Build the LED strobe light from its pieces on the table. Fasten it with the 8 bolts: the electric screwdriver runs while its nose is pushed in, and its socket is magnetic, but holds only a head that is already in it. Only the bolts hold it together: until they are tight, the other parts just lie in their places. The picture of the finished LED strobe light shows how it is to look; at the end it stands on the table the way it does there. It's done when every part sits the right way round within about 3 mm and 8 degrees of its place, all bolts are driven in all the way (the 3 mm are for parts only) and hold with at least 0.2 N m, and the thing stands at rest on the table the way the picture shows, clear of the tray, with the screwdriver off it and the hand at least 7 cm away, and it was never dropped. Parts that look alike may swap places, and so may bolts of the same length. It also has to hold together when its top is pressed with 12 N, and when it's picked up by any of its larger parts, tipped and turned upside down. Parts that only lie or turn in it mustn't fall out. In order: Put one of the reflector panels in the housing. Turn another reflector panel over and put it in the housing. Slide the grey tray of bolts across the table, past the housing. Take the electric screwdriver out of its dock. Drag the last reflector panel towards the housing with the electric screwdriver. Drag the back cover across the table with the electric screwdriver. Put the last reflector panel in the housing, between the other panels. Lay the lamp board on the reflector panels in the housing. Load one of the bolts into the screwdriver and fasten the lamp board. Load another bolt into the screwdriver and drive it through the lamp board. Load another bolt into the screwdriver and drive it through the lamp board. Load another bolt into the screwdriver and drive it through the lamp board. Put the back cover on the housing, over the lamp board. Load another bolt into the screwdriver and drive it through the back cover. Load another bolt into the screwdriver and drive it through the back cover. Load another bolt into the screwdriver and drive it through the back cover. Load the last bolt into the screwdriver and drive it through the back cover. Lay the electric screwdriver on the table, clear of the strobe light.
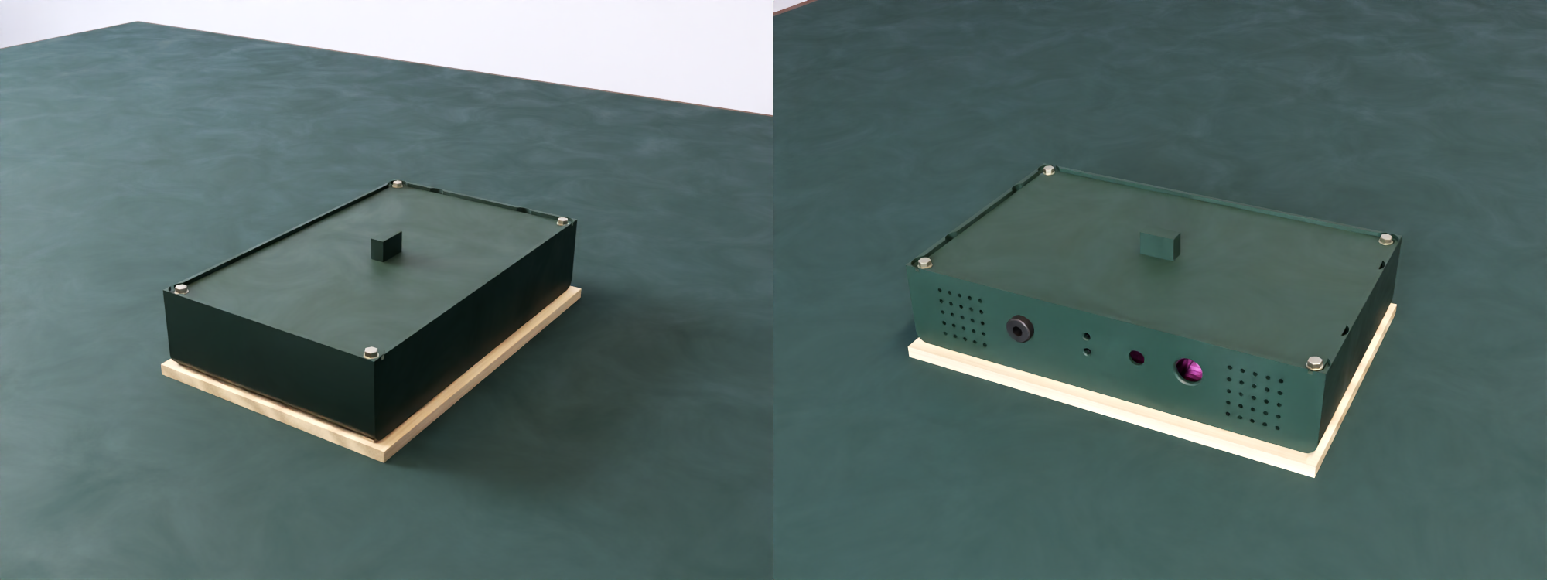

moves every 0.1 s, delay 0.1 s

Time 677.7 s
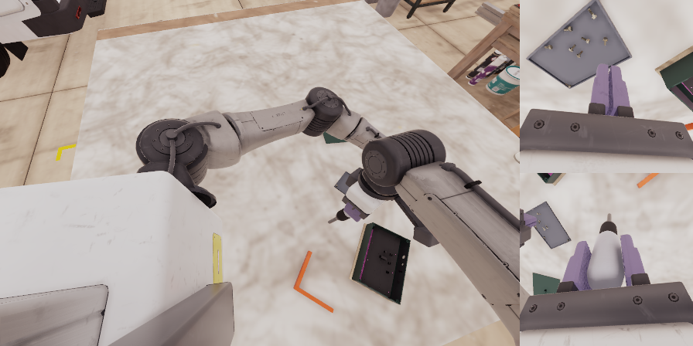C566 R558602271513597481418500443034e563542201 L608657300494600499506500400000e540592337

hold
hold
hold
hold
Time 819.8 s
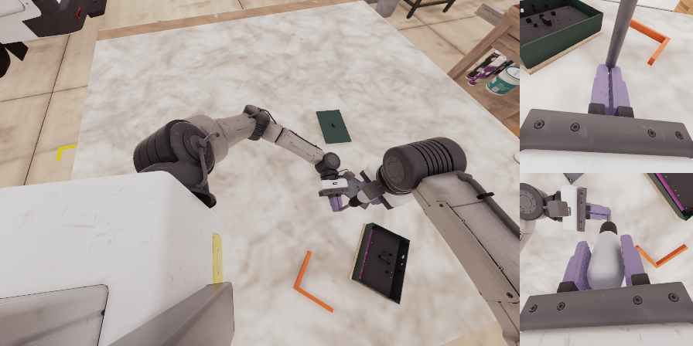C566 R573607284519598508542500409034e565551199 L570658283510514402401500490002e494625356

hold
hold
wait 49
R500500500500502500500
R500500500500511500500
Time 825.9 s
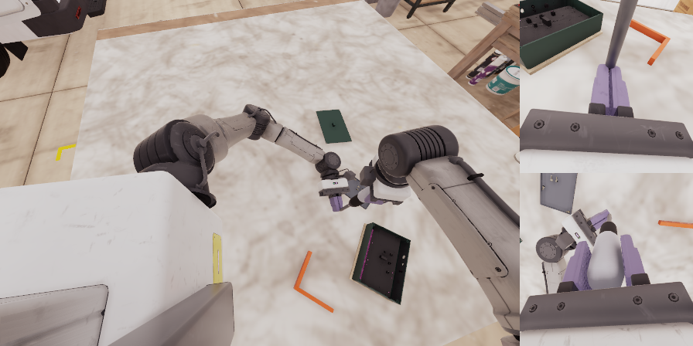C566 R572606283521598494472500404034e563548205 L570657283510514402401500490001e494624357

R500500499500526500500
R500500500500527500500
R500500500500527500500e496500508
R500500500500526500500
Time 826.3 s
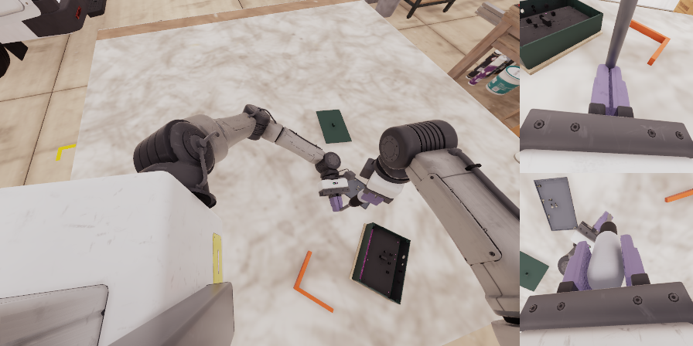C566 R572606282517598486437500422034e562548208 L570657283510514402401500490001e494624357

R500500500500524500500
R500500500500515500500
hold
L500499500
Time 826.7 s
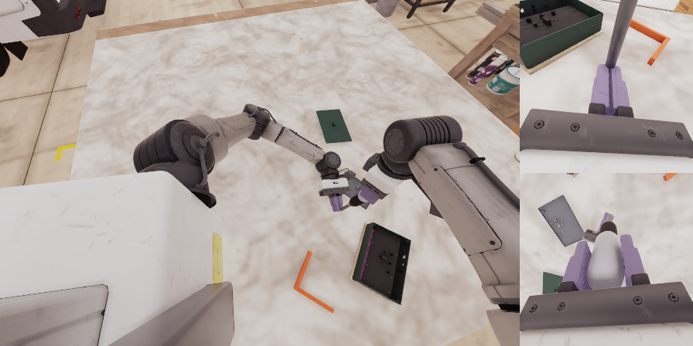C566 R571606282512598482418500443034e560548211 L570657283510514402401500490001e494624357

R500500500500500500500
hold
hold
hold
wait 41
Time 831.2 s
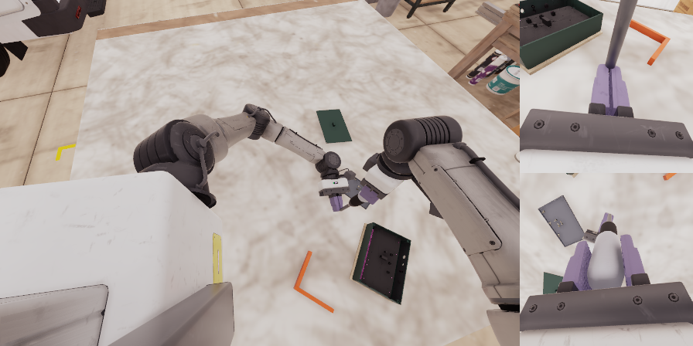C566 R571606282512597482418500443034e560548211 L570657283510514402401500490001e494624357

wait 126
L500500500500500500514
L500500500500500500508
hold
hold
hold
hold
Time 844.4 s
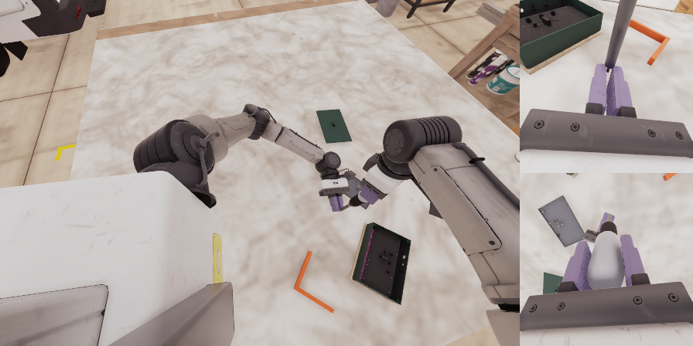C566 R572606282513597482418500443034e560548211 L570657283510514402401499490009e494624357

hold
hold
R500498500
R500496500
R500492500
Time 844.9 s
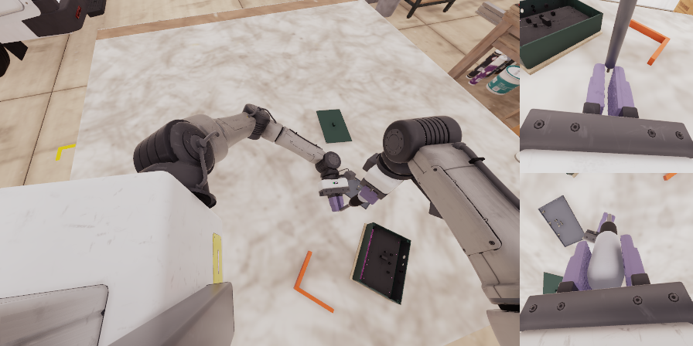C566 R571605282512598482418500443034e560548211 L570657283510514402401500490009e494624357

R501489500
R501489500
R500492500
Re499494500
